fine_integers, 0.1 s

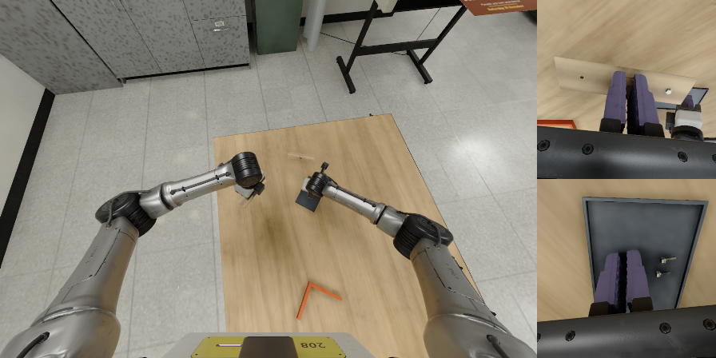R 495 -195 780, 23 -6 -97, -30 -96 -1, 6. L 430 59 964, -1 0 -100, 82 -58 -1, 7. Base. Head 0 69. Camera 216 0 1611, 37 0 -93, 0 -100 0
49487,-19474,78013,30556,-4645,3730,637,43011,5913,96387,-27877,-14435,107,662,0,0,0,1,11958

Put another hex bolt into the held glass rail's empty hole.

49486,-19475,78313,30550,-4659,3731,359,43010,5915,96393,-27900,-14411,105,0,5,-2,-2,8,11958
